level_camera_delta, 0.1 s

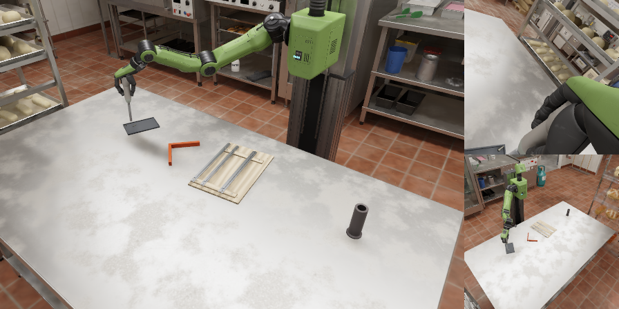R -464 676 1378, -8 100 3, -99 -8 13, 22, tips 16 20 124, 24 57 125, 6 57 125, -11 44 57. Base. Camera 845, 0 59 81, 100 0 0

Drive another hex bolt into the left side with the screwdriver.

R509504497500500500486t500521495i498492497m500494498r501500498 B500500500
